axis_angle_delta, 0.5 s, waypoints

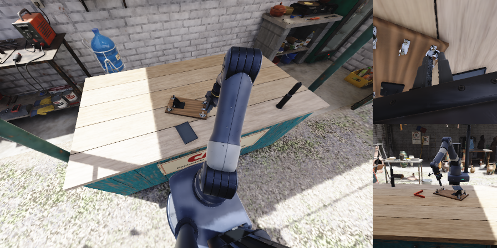R 496 -181 825, -6 30 -95, -98 -19 0, 13. Base. Camera 10 131 1469, 54 -18 -82, -31 -95 0

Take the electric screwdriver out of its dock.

position: -1.3 -5.7 5.6; rotation: -0.01 0.00 -1.00 13.7; gripper: 1.3
base: 0.0 0.0 0.0
